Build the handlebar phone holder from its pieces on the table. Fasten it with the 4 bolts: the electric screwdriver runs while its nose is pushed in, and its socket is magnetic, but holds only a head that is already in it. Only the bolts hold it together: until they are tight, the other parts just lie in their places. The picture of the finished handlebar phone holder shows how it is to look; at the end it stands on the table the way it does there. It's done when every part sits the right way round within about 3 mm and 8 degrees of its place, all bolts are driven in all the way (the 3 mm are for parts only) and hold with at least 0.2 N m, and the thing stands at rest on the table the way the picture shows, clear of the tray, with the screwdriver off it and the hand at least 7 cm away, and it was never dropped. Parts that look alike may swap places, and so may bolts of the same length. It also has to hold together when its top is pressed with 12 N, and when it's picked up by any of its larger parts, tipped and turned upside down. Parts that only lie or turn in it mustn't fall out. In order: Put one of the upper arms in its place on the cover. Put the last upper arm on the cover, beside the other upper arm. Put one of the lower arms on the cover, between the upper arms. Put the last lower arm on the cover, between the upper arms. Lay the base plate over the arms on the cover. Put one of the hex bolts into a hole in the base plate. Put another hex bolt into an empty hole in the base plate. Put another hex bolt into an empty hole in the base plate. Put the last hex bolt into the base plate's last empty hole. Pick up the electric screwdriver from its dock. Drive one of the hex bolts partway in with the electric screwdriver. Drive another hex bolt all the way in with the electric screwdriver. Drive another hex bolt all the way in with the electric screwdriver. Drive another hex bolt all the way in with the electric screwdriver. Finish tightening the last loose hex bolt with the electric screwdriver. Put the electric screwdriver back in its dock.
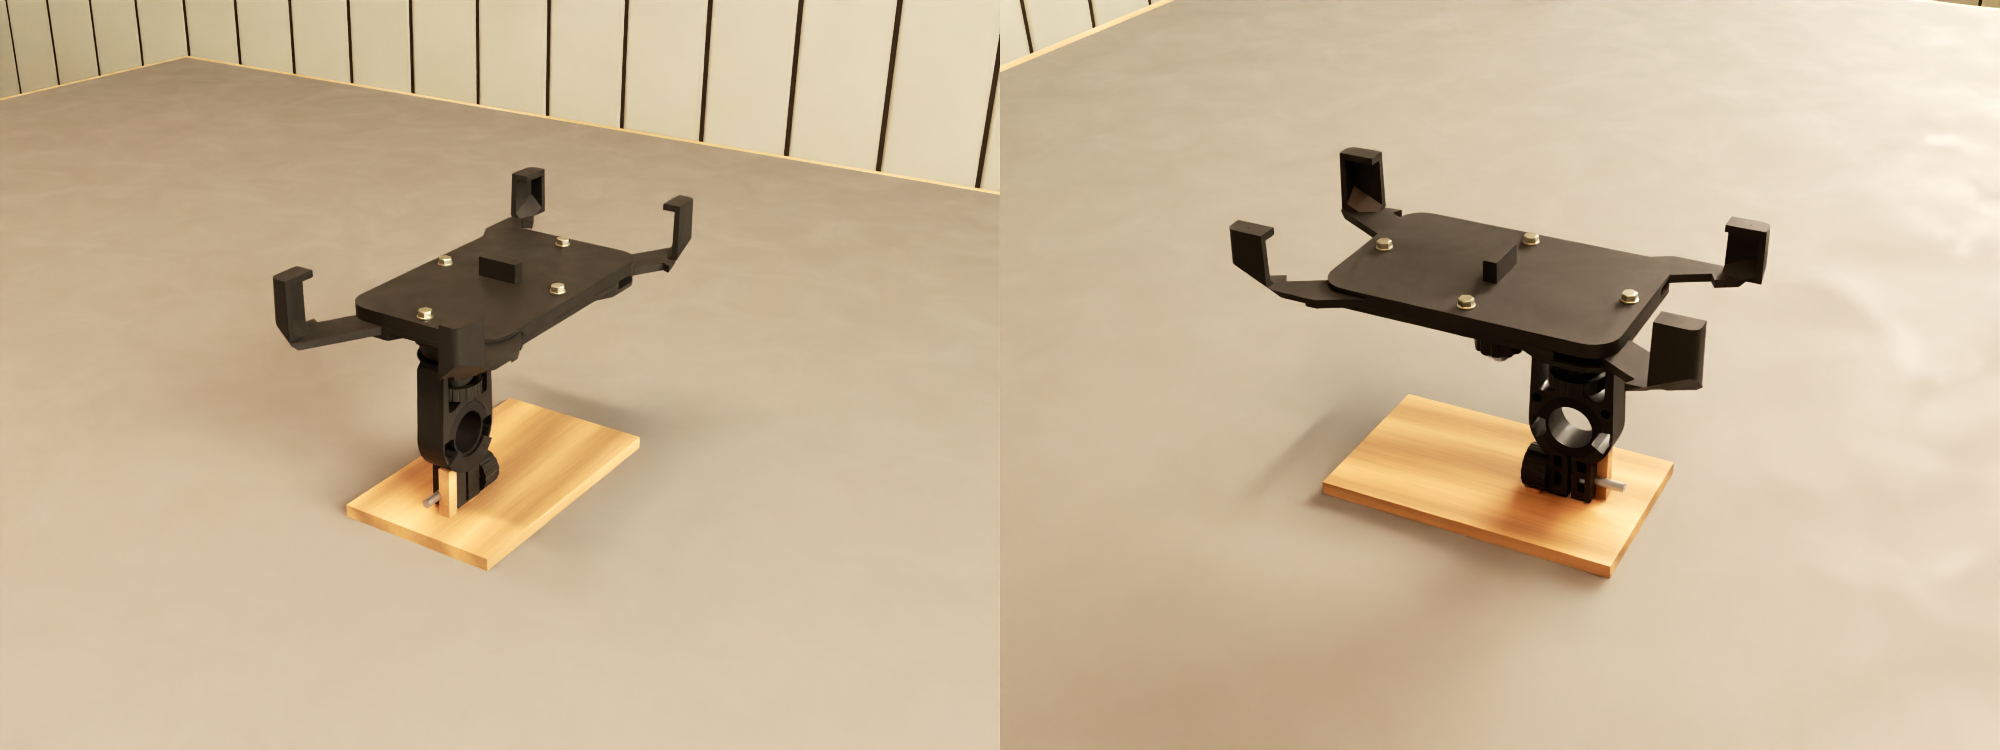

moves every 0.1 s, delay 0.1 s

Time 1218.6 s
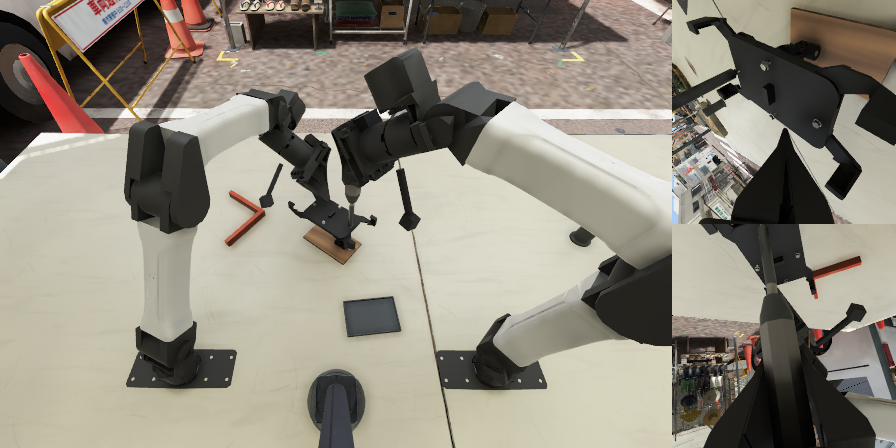C551 R509599359448568552428498431030 L498629373575565488459560568000

R495485509505500505500
R497484508
R498484506
R495484504
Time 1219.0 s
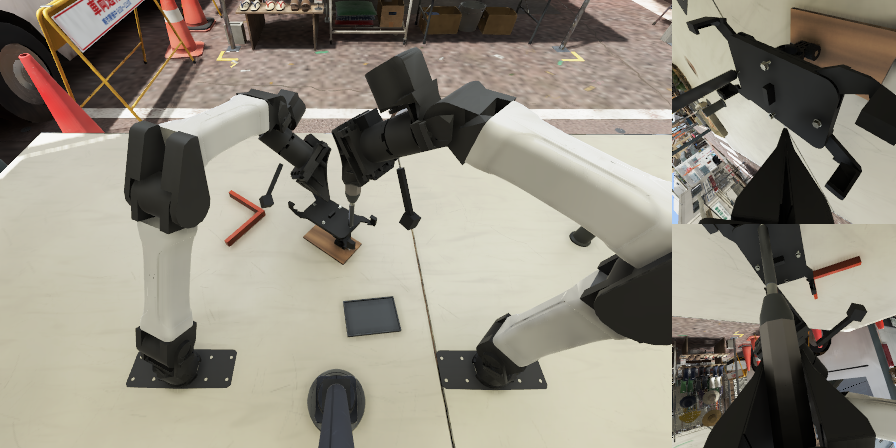C551 R509599360448568551428497431030 L498629373575565488459560568000

R493485503
R492485504
R492485504
R492486504
